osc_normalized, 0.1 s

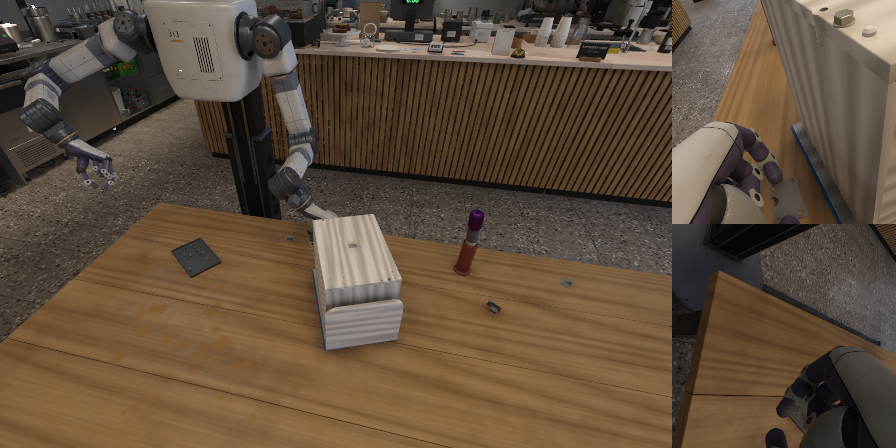R 425 -226 183, 47 17 -86, -76 57 -30, 3, tips 18 36 115, 17 64 120, 7 44 65, -10 43 56, -22 42 51. L 401 465 53, 31 12 -94, 36 -93 0, 16, tips 17 -26 107, 18 -69 107, 7 -45 63, -10 -43 56, -22 -42 51. Base. Camera 1105 647 712, -77 -17 -62, -21 98 0

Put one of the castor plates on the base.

[0.000, 0.000, 0.000, 0.000, 0.000, 0.000, -0.38, -0.007, -0.039, -0.008, 0.000, 0.027, -0.011, 0.000, -0.009, 0.004, 0.000, -0.003, 0.008, 0.006, -0.014, 0.020, 0.000, 0.000, 0.000, 0.000, 0.000, 0.000, 0.97, 0.000, 0.000, 0.000, 0.000, 0.000, 0.000, 0.000, 0.000, 0.000, 0.000, 0.000, 0.000, 0.000, 0.000, 0.000, 0.000, 0.000, 0.000]
